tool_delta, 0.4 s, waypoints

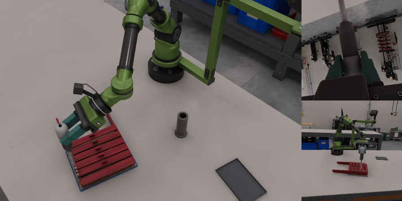R -252 687 510, -78 48 -41, 46 -1 -89, 35. Camera 910, 0 73 68, 100 0 0

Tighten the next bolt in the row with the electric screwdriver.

R502509501500500500466
